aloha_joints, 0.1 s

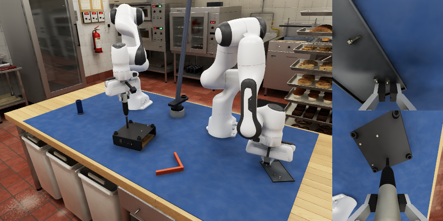R joints 26 -5 14 136 1 49 -41, 434 -45 259, 0 0 -100, 98 -18 0, 30. L joints -33 21 -17 155 51 7 90, 229 683 20, 0 1 -100, 18 -98 -1, 7. Camera 1257 891 717, -72 -57 -40, -61 79 -3
[-0.581, 0.367, -0.302, 2.708, 0.895, 0.131, 1.568, 0.09, 0.462, -0.084, 0.238, 2.367, 0.022, 0.855, -0.707, 0.38]

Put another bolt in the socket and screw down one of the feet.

[-0.593, 0.374, -0.288, 2.704, 0.907, 0.127, 1.557, 0.11, 0.462, -0.076, 0.239, 2.369, 0.018, 0.854, -0.704, 0.00]
